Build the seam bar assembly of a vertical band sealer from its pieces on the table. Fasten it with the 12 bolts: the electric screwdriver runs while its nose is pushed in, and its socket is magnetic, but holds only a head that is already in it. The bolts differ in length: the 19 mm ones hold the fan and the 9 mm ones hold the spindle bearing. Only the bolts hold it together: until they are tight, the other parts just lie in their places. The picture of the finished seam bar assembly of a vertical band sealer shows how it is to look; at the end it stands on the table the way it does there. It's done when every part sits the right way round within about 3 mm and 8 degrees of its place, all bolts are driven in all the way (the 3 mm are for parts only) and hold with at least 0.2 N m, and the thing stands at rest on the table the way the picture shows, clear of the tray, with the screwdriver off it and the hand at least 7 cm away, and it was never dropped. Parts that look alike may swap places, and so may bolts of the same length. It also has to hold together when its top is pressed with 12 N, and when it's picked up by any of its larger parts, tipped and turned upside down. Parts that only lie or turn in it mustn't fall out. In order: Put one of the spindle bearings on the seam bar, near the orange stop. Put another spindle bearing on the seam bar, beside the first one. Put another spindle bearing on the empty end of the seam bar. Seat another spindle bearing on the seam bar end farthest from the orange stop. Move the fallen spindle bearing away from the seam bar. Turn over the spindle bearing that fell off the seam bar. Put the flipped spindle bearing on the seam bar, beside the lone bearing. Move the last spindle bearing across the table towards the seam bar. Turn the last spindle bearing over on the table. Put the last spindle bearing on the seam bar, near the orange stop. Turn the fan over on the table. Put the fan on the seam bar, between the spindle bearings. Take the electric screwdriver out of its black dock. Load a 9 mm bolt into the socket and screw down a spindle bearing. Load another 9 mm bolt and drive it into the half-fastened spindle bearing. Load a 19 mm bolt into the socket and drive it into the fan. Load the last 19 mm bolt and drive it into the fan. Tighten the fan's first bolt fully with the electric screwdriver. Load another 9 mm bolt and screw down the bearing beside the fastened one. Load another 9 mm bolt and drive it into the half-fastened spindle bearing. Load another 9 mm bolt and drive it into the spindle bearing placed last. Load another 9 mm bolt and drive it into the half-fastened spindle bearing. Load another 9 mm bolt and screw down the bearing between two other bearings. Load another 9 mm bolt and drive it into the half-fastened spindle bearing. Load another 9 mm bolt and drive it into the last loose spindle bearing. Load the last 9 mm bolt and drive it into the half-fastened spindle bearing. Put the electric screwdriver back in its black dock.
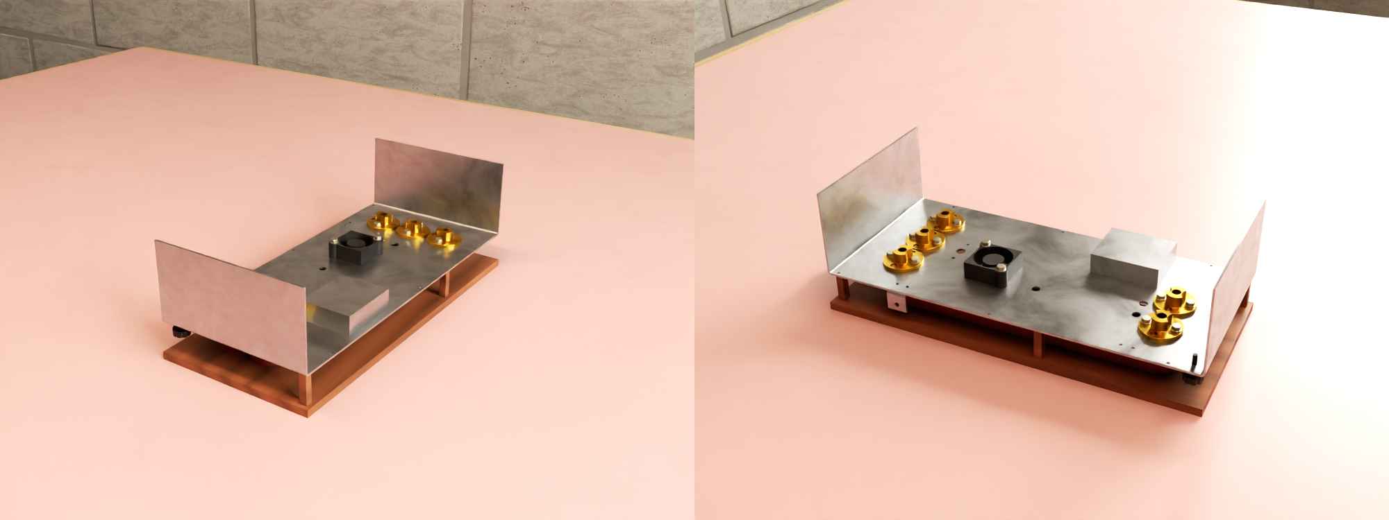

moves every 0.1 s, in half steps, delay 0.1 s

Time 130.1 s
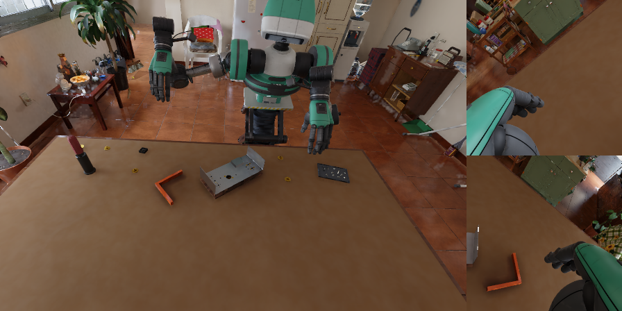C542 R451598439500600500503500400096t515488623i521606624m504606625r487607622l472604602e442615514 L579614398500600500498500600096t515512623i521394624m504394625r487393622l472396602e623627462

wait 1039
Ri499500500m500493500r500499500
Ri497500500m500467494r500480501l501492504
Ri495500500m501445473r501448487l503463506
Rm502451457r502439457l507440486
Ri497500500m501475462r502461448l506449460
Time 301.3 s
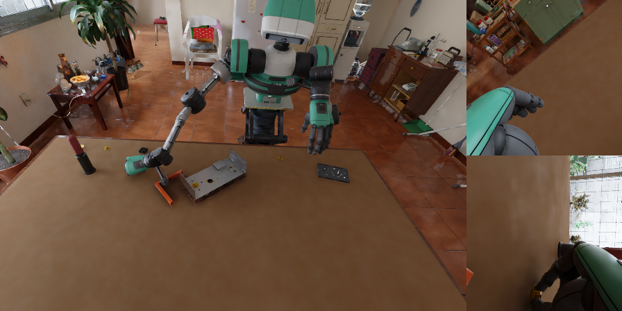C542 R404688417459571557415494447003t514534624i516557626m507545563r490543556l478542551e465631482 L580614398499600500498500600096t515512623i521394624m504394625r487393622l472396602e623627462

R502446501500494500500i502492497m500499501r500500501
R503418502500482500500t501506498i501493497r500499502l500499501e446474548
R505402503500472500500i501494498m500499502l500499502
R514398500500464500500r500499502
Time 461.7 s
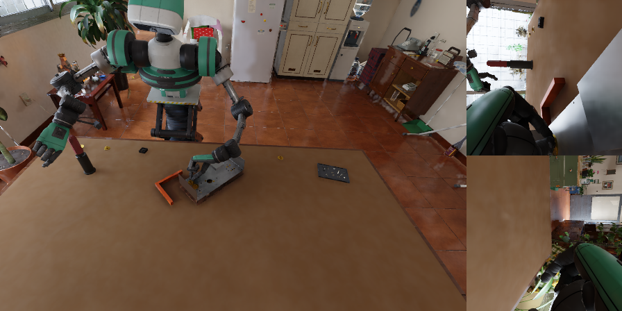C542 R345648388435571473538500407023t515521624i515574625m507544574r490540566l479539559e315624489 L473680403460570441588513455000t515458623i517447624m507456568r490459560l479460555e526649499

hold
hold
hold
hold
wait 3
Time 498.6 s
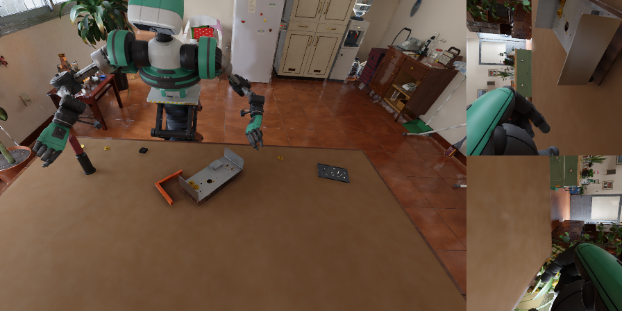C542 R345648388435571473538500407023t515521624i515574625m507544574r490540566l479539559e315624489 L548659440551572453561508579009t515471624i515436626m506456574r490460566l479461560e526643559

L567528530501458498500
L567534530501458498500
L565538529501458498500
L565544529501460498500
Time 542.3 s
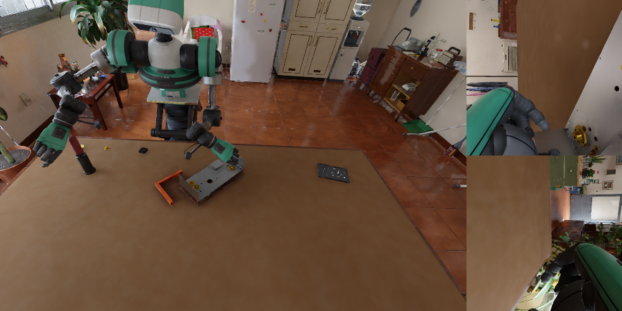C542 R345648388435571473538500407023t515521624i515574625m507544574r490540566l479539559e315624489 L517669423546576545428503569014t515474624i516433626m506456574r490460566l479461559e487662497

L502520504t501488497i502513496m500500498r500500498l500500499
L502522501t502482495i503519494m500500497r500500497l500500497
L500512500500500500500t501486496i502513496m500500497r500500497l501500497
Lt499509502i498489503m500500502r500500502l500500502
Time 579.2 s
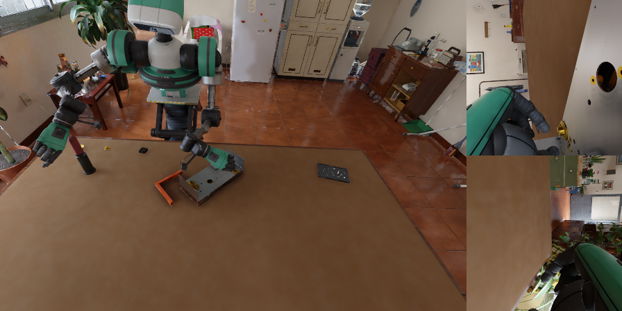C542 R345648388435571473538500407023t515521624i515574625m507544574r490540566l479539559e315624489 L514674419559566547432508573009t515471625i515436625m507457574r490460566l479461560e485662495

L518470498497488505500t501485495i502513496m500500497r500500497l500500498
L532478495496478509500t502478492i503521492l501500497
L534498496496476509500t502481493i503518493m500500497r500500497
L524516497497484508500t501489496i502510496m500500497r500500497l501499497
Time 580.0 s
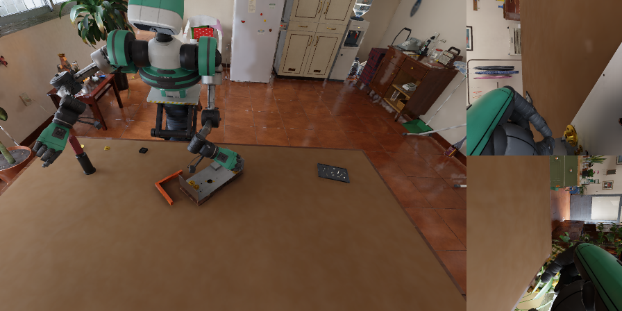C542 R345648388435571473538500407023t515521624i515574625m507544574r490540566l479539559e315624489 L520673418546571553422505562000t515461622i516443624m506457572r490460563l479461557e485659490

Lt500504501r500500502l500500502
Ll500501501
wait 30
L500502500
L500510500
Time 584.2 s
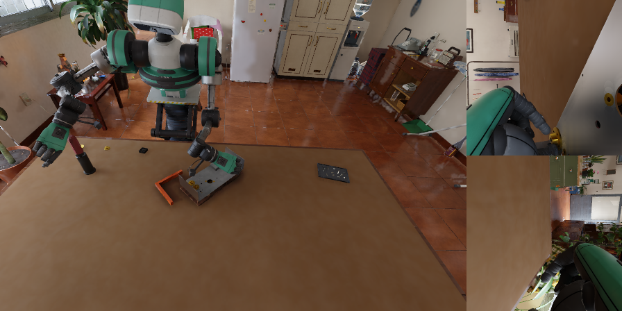C542 R345648388435571473538500407023t515521624i515574625m507544574r490540566l479539559e315624489 L520679418548571552423506563006t515468624i515439625m506457574r490459566l479461560e485660492

L499506502
hold
L502504501
hold
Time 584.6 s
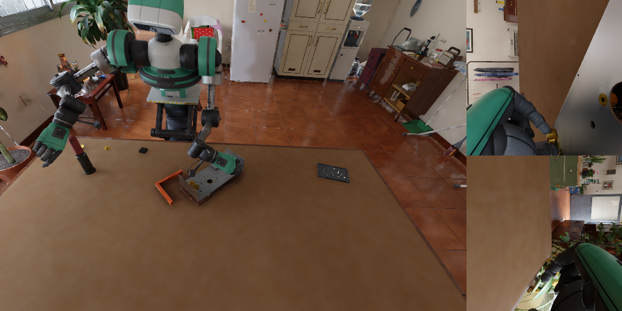C542 R345648388435571473538500407023t515521624i515574625m507544574r490540566l479539559e315624489 L520680418548571552423506563005t514468624i515438625m506457574r490460566l479461560e485660492

hold
Lt502501501
hold
hold
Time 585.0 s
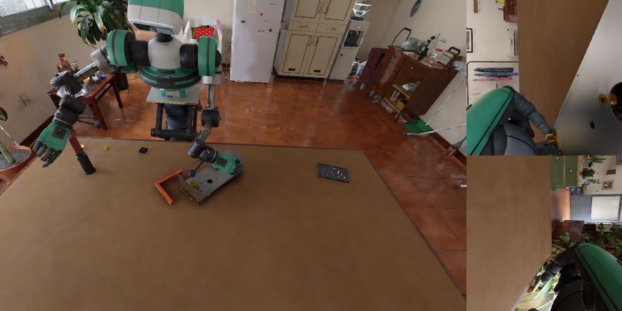C542 R345648388435571473538500407023t515521624i515574625m507544574r490540566l479539559e315624489 L520680418548571552422506563006t514468624i515438625m506457574r490460566l478461560e485660492

hold
Lt500499500
hold
hold
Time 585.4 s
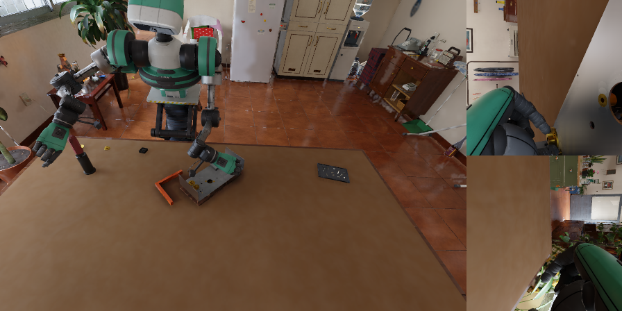C542 R345648388435571473538500407023t515521624i515574625m507544574r490540566l478539559e315624489 L520680418548571552422506563007t515469625i515438625m506457574r490460566l478461560e485660492

hold
hold
hold
hold
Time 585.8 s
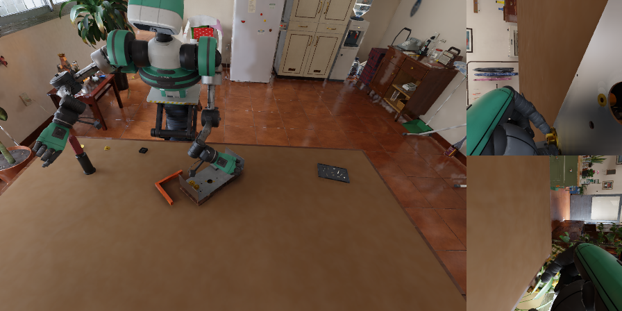C542 R345648388435571473538500407023t515521624i515574625m507544574r490540566l479539559e315624489 L520680418548571552422506563006t514468625i515438625m506457574r490460566l478461560e485660492

hold
hold
hold
hold
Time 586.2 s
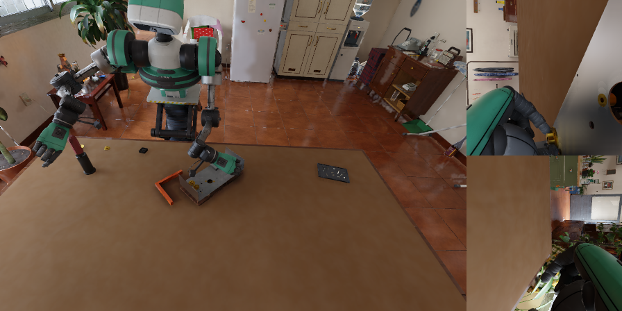C542 R345648388435571473538500407023t515521624i515574625m507544574r490540566l479539559e315624489 L520680418548571552422506563006t514469625i515438625m506457574r490460566l478461560e485660492

L500500500
hold
hold
hold
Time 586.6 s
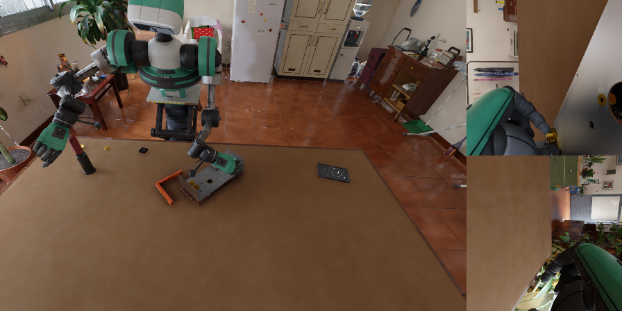C542 R345648388435571473538500407023t515521624i515574625m507544574r490540566l479539559e315624489 L520680418548571552422506563006t515468625i515438625m506457574r490460566l479461560e485660492

hold
hold
hold
hold
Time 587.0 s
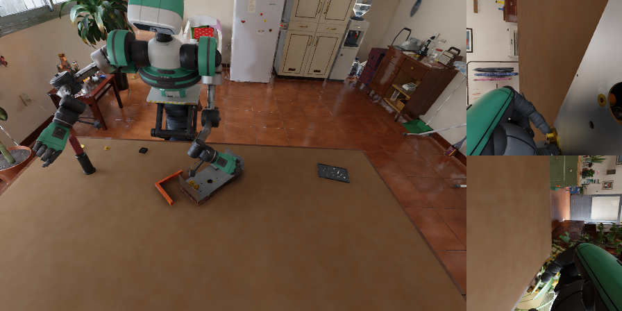C542 R345648388435571473538500407023t515521624i515574625m507544574r490540566l479539559e315624489 L520680418548571552422506563006t515468625i515438625m506457574r490460566l478461560e485660492

hold
hold
hold
hold
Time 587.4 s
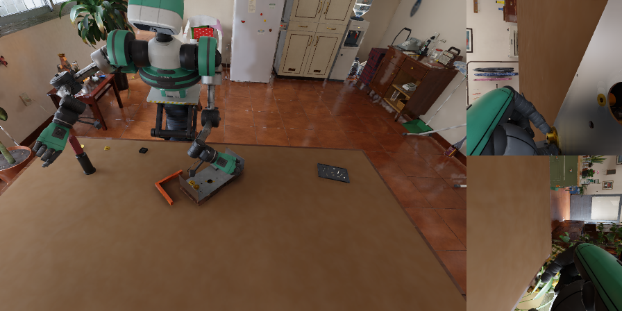C542 R345648388435571473538500407023t515521624i515574625m507544574r490540566l479539559e315624489 L520680418548571552422506563006t515468625i515438625m506457574r490460566l478461560e485660492

hold
hold
hold
hold
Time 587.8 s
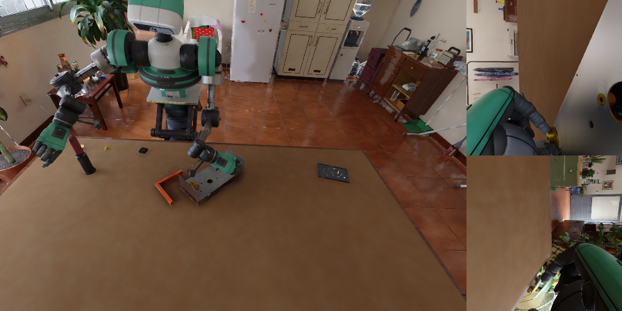C542 R345648388435571473538500407023t515521624i515574625m507544574r490540566l479539559e315624489 L520680418548571552422506563006t514468625i515438625m506457574r490460566l478461560e485660492

hold
hold
hold
hold
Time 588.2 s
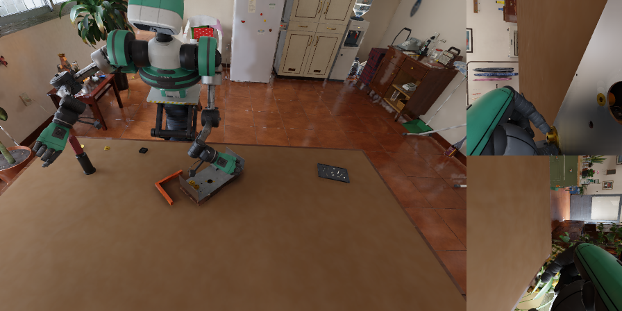C542 R345648388435571473538500407023t515521624i515574625m507544574r490540566l479539559e315624489 L520680418548571552422506563006t515468625i515438625m506457574r490460566l478461560e485660492

hold
hold
hold
hold
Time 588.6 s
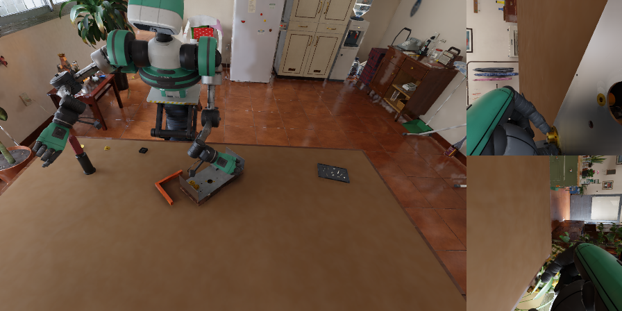C542 R345648388435571473538500407023t515521624i515574625m507544574r490540566l479539559e315624489 L520680418548571552422506563006t515468625i515438625m506457574r490460566l478461560e485660492

hold
hold
hold
hold
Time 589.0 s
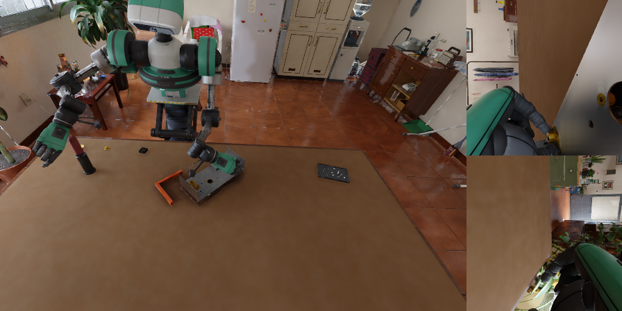C542 R345648388435571473538500407023t515521624i515574625m507544574r490540566l479539559e315624489 L520680418548571552422506563006t514468625i515438625m506457574r490460566l478461560e485660492

hold
hold
hold
hold
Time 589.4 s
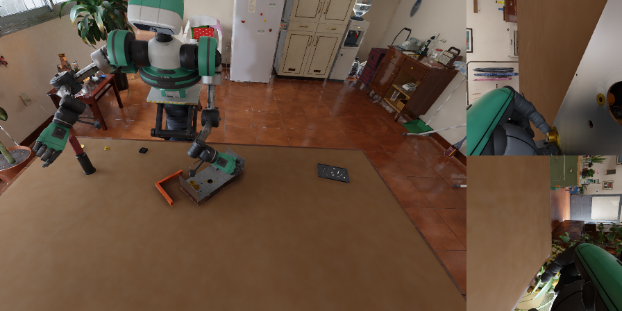C542 R345648388435571473538500407023t515521624i515574625m507544574r490540566l479539559e315624489 L520680418548571552422506563006t515468625i515438625m506457574r490460566l478461560e485660492

hold
hold
hold
hold
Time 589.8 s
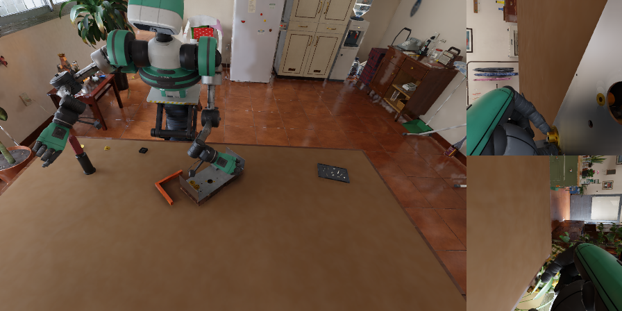C542 R345648388435571473538500407023t515521624i515574625m507544574r490540566l479539559e315624489 L520680418548571552422506563006t515468625i515438625m506457574r490460566l478461560e485660492

hold
hold
hold
hold
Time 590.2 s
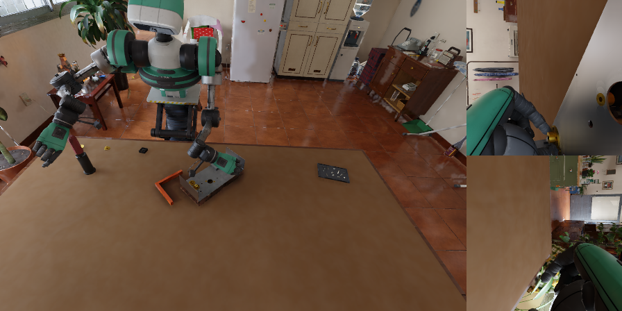C542 R345648388435571473538500407023t515521624i515574625m507544574r490540566l478539559e315624489 L520680418548571552422506563006t514468625i515438625m506457574r490460566l478461560e485660492

hold
hold
hold
hold
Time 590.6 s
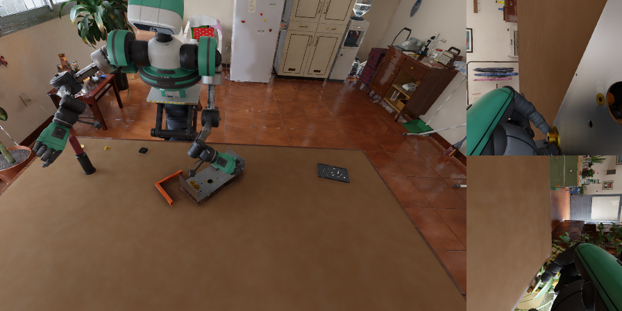C542 R345648388435571473538500407023t515521624i515574625m507544574r490540566l479539559e315624489 L520680418548571552422506563006t515468625i515438625m506457574r490460566l478461560e485660492

hold
hold
hold
hold
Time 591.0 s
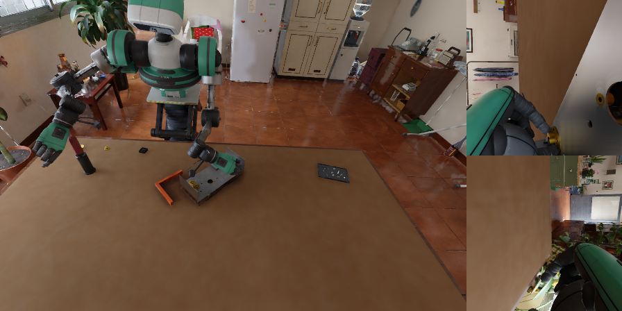C542 R345648388435571473538500407023t515521624i515574625m507544574r490540566l479539559e315624489 L520680418548571552422506563006t514468625i515438625m506457574r490460566l478461560e485660492

hold
hold
hold
hold
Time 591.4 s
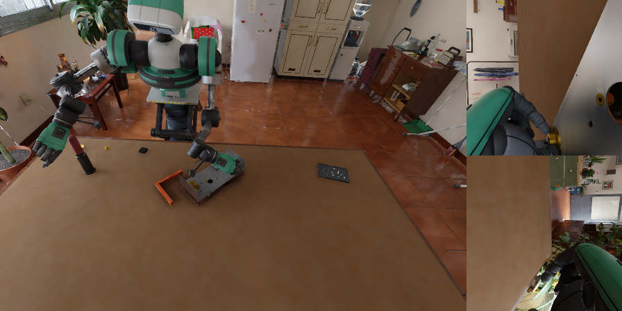C542 R345648388435571473538500407023t515521624i515574625m507544574r490540566l478539559e315624489 L520680418548571552422506563006t514468625i515438625m506457574r490460566l478461560e485660492

hold
hold
hold
hold
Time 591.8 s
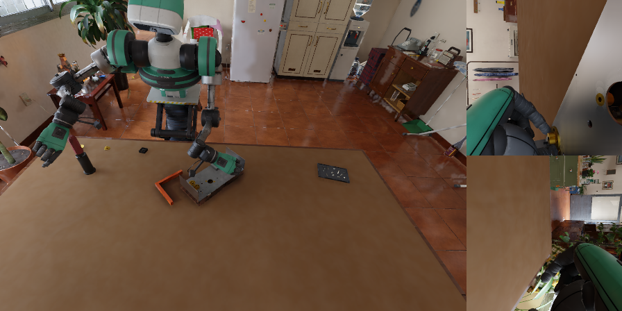C542 R345648388435571473538500407023t515521624i515574625m507544574r490540566l479539559e315624489 L520680418548571552423506563006t514468625i515438625m506457574r490460566l478461560e485660492

hold
hold
hold
hold
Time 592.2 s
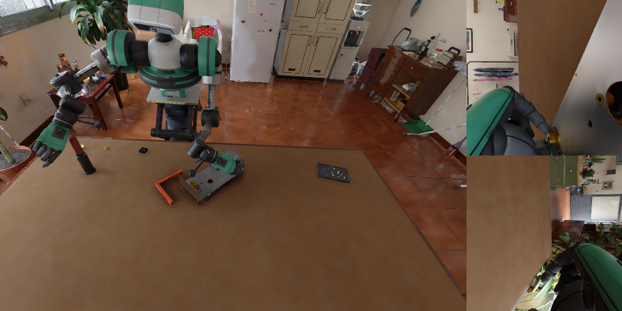C542 R345648388435571473538500407023t515521624i515574625m507544574r490540566l479539559e315624489 L520680418548571552423506563006t514468625i515438625m506457574r490460566l478461560e485660492

hold
hold
hold
hold
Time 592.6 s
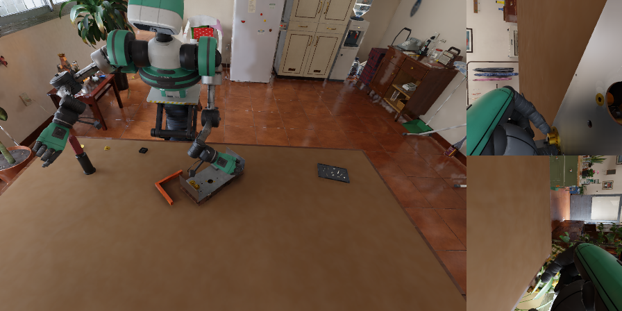C542 R345648388435571473538500407023t515521624i515574625m507544574r490540566l479539559e315624489 L520680418548571552422506563006t514468625i515438625m506457574r490460566l478461560e485660492

hold
hold
hold
hold
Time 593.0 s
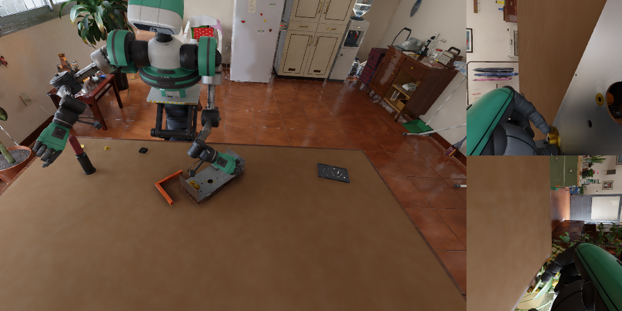C542 R345648388435571473538500407023t515521624i515574625m507544574r490540566l479539559e315624489 L520680418548571552422506563006t514468625i515438625m506457574r490460566l478461560e485660492

hold
hold
hold
hold
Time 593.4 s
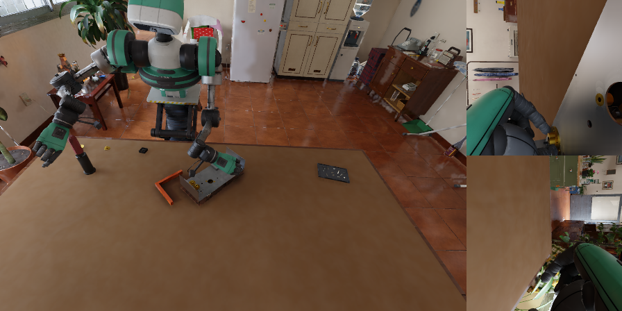C542 R345648388435571473538500407023t515521624i515574625m507544574r490540566l479539559e315624489 L520680418548571552422506563006t514468625i515438625m506457574r490460566l478461560e485660492

hold
hold
hold
hold
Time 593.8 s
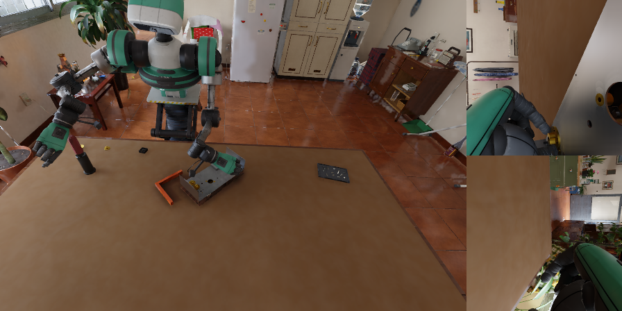C542 R345648388435571473538500407023t515521624i515574625m507544574r490540566l479539559e315624489 L520680418548571552422506563006t514468625i515438625m506457574r490460566l478461560e485660492

hold
hold
hold
hold
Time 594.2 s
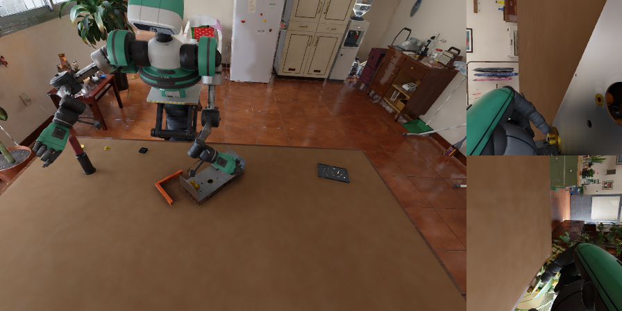C542 R345648388435571473538500407023t515521624i515574625m507544574r490540566l479539559e315624489 L520680418548571552422506563006t514468625i515438625m506457574r490460566l478461560e485660492

hold
hold
hold
hold
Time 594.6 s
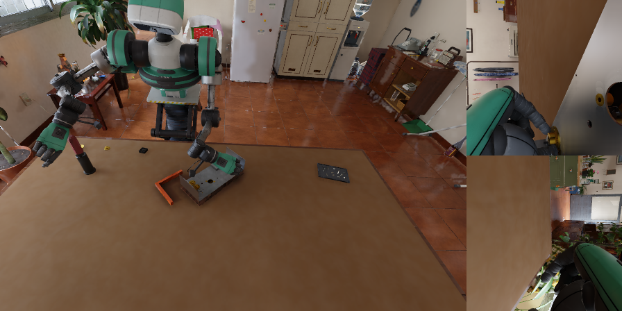C542 R345648388435571473538500407023t515521624i515574625m507544574r490540566l479539559e315624489 L520680418548571552422506563006t514468625i515438625m506457574r490460566l478461560e485660492

hold
hold
hold
hold
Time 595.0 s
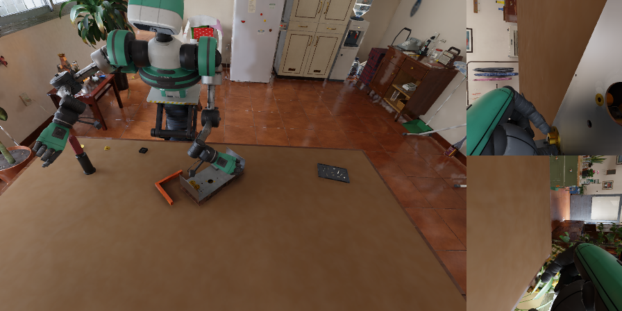C542 R345648388435571473538500407023t515521624i515574625m507544574r490540566l479539559e315624489 L520680418548571552422506563006t514468625i515438625m506457574r490460566l478461560e485660492

hold
hold
hold
hold
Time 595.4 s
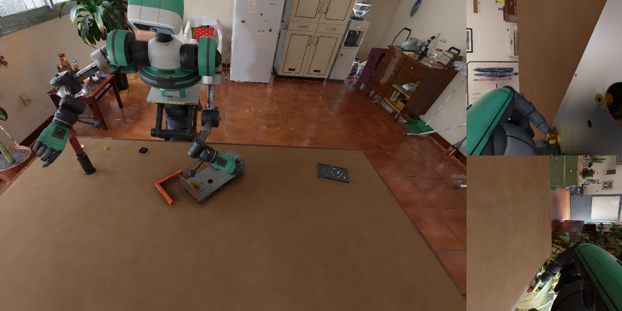C542 R345648388435571473538500407023t515521624i515574625m507544574r490540566l479539559e315624489 L520680418548571552422506563006t514468625i515438625m506457574r490460566l478461560e485660492

hold
hold
hold
hold
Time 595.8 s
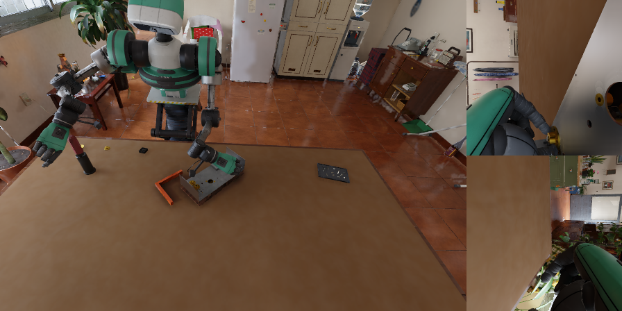C542 R345648388435571473538500407023t515521624i515574625m507544574r490540566l479539559e315624489 L520680418548571552422506563006t514468625i515438625m506457574r490460566l478461560e485660492

hold
hold
hold
hold
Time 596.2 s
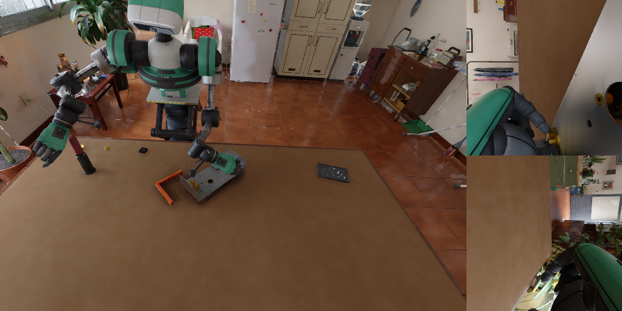C542 R345648388435571473538500407023t515521624i515574625m507544574r490540566l479539559e315624489 L520680418548571552422506563006t514468625i515438625m506457574r490460566l478461560e485660492

hold
hold
hold
hold
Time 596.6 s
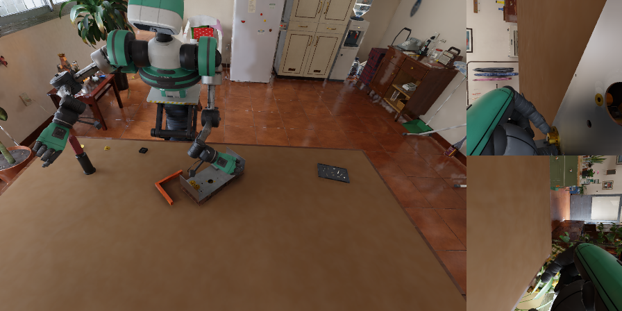C542 R345648388435571473538500407023t515521624i515574625m507544574r490540566l479539559e315624489 L520680418548571552422506563006t514468625i515438625m506457574r490460566l478461560e485660492

hold
hold
hold
hold
